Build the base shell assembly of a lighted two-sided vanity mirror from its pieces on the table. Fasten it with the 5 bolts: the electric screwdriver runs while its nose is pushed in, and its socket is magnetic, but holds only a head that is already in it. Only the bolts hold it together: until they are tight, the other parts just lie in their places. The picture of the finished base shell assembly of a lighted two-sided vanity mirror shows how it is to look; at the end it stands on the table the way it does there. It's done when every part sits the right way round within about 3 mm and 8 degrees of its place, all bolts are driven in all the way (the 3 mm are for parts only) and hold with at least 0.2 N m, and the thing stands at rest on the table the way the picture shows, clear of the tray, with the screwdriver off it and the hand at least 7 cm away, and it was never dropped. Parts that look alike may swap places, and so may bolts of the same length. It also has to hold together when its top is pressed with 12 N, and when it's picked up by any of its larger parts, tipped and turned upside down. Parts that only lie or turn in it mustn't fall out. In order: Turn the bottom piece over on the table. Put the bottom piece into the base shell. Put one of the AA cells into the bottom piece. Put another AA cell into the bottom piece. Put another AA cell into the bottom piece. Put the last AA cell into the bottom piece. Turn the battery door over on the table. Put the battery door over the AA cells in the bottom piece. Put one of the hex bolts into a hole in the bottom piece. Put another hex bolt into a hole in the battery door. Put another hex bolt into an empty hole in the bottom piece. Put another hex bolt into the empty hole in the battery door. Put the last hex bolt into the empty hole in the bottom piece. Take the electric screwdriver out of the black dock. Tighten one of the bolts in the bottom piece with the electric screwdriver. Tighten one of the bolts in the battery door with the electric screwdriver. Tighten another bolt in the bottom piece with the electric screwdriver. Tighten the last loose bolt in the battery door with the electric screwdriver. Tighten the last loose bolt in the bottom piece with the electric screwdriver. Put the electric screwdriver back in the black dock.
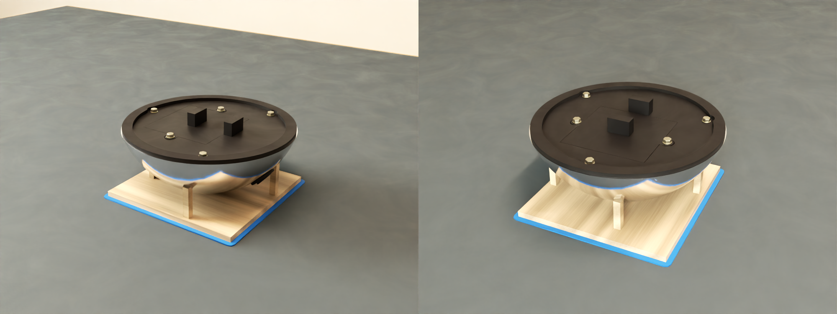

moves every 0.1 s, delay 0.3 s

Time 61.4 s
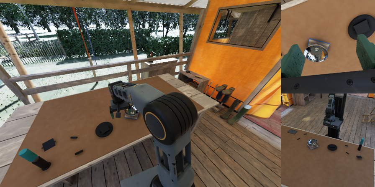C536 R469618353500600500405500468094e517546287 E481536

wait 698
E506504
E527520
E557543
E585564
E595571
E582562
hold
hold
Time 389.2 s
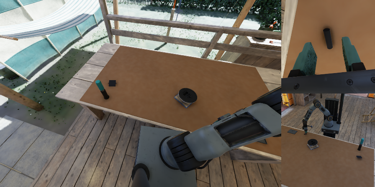C556 R639672295499600500465500594048e593554275 E508556

R507519503500501500500
R507519502500501499500
R504516501
R501511500
R500506500
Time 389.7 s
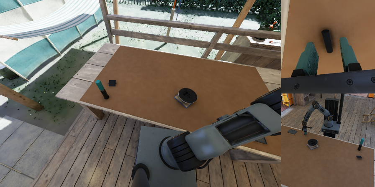C556 R642680296500600500466500594032e599560277 E508556

R500504500
R500503500
R500502500
R500501500
R500500500500500500475
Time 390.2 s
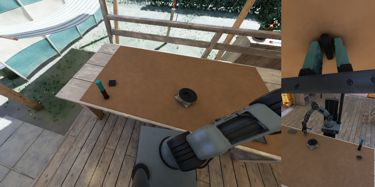C556 R643683296500600500466500594025e601562278 E508556

R500500500
hold
hold
hold
hold
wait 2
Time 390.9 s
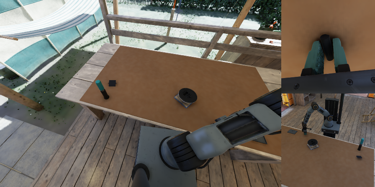C556 R643684296500600500466500594014e601562278 E508556

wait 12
R500494500
R499485501
R497477504500493500500
R494473509500484500500
R490472514500473500500
R487473518500464501500
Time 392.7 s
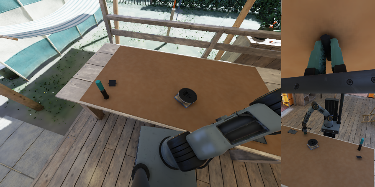C556 R643680296500600500466500594013e598559277 E508556

R485474521500459501500
R484475523500458500500
R483478524500458500500
R483480525500458500500
R483484526500458500500
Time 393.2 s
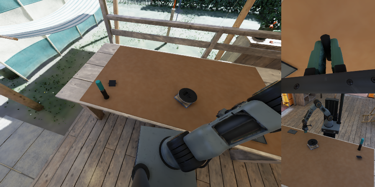C556 R636666305500600500420500560013e587551278 E508556

R482488527500458500500
R481493528500458501500
R480496530500458501500
R480498530500459500500
R479499531501459500500
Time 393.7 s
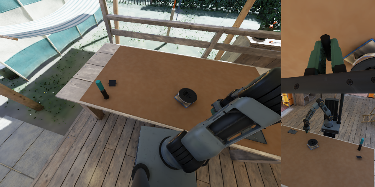C556 R627657318500600500401500488013e579547282 E508556

R479500531501458500500
R478500531500458500500
R479500531500458500500
R479501531500458500500
R479503531500459500500
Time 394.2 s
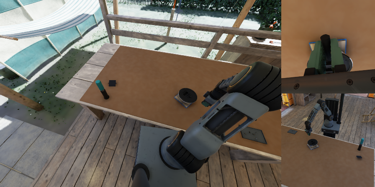C556 R616656334500600500436500423013e575548289 E508556

R479504531500458500500
R480506530501459501500
R481507529501460501500
R482508526500464500500
R484507523500469500500
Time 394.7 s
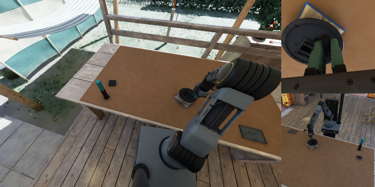C556 R605657350500600500507500400013e571552297 E508556

R489507517500477500500
R494508511501485500500
R496508506501492500500
R498507502
R500505500
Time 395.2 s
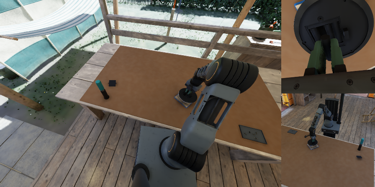C556 R597661362499600499558500419013e569557304 E508556

hold
hold
hold
hold
hold
